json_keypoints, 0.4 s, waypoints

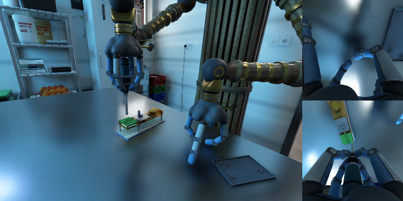R 711 44 228, 0 0 -100, 77 63 0, 24, tips 0 -21 178, 21 0 178, -1 23 178, -23 -1 178. L 492 264 13, 0 0 -100, -34 94 0, 13, tips 0 16 163, 145 0 159, 0 -16 163, -146 0 158. Base. Camera 945 519 345, -57 -76 -32, -80 60 1
{"right": {"points": [710.6, 43.8, 348.4, 693.8, 29.5, 228.4, 728.2, 57.7, 228.4], "thumb": [0.0, -21.3, 178.2], "index": [20.8, 0.2, 177.7], "middle": [-0.6, 22.8, 177.8], "ring": [-23.3, -1.0, 177.7]}, "left": {"points": [491.9, 263.3, 133.4, 486.4, 279.2, 13.4, 497.7, 247.9, 13.3], "thumb": [0.0, 16.4, 162.5], "index": [144.9, 0.1, 158.6], "middle": [0.3, -16.5, 162.7], "ring": [-145.7, 0.1, 157.7]}, "base": [0.0, 0.0, 0.000]}

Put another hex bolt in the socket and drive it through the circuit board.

{"right": {"points": [710.6, 43.8, 349.8, 699.7, 34.3, 229.8, 722.5, 53.0, 229.8], "thumb": [1.0, 6.7, 160.2], "index": [-18.2, 0.2, 148.7], "middle": [0.3, -16.3, 149.7], "ring": [15.7, -0.1, 148.8]}, "left": {"points": [486.3, 261.8, 124.0, 480.6, 277.9, 4.0, 491.9, 246.4, 4.0], "thumb": [0.0, 16.5, 162.5], "index": [146.5, 0.1, 157.5], "middle": [0.3, -16.7, 162.6], "ring": [-145.7, 0.1, 158.0]}}
